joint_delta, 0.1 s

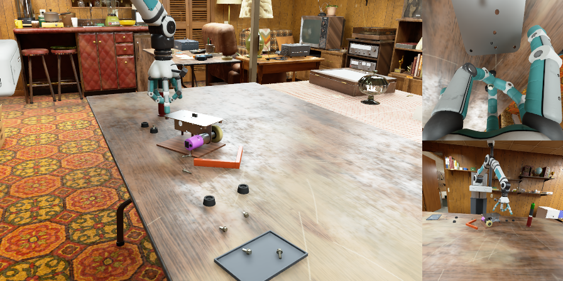R joints -32 53 83 0 43 -117, 578 328 121, -1 0 -100, -86 51 0, 0, tips 0 -6 133, 92 -30 144, 5 5 132, -6 8 133, -100 -32 140. Torso joints 755. Base. Camera 230 -858 437, 38 86 -35, 92 -40 0

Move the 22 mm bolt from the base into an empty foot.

R455523458502518544500t500515486i498501501m493490490r509485486l499500499 B500500500
